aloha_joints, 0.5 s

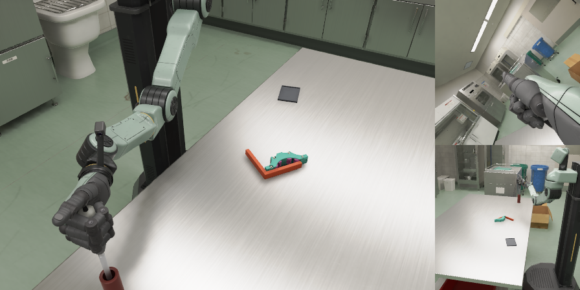R joints 80 56 54 59 -33 35, 385 -863 1055, 96 -26 0, -26 -96 3, 0, tips 77 115 95, 29 41 75, 6 38 72, -15 38 77. Torso joints 429. Base. Camera 694 -1130 1542, -33 71 -63, 91 41 -1
[1.405, 0.985, 0.934, 1.031, -0.583, 0.606, 0.00, 0.077, 0.115, 0.095, 0.029, 0.041, 0.075, 0.006, 0.038, 0.072, -0.015, 0.038, 0.077, 0.429, 0.000, 0.000, 0.000]

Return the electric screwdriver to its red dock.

[1.405, 0.950, 0.877, 1.155, -0.544, 0.453, 0.00, 0.077, 0.116, 0.095, 0.029, 0.044, 0.072, 0.006, 0.041, 0.069, -0.015, 0.041, 0.074, 0.429, 0.000, 0.000, 0.000]
